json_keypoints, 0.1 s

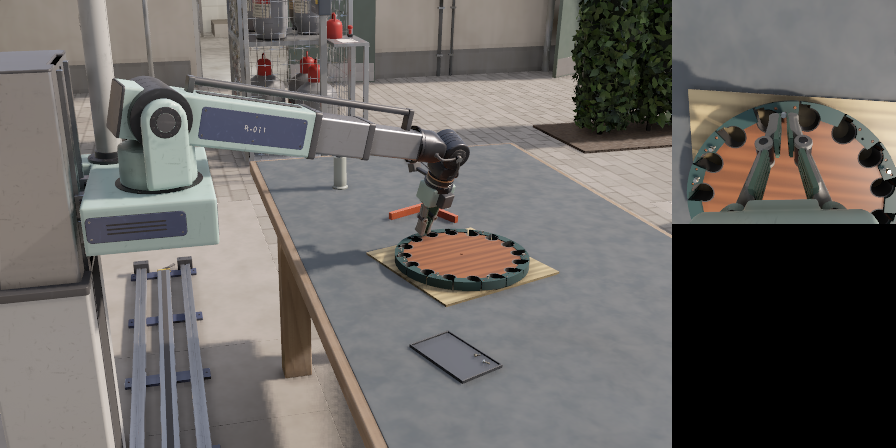R 664 224 55, -13 31 -94, 92 38 -1, 6. Base. Camera 83 -1375 728, 21 91 -37, 97 -22 -1
{"arm": {"points": [680.1, 187.4, 167.7, 652.3, 219.1, 54.6, 676.3, 229.0, 54.5]}, "base": [0.0, 0.0, 0.000]}

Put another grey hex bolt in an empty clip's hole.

{"arm": {"points": [683.0, 186.2, 164.1, 656.4, 220.3, 51.7, 675.1, 228.0, 51.4]}, "base": [0.0, 0.2, 0.000]}
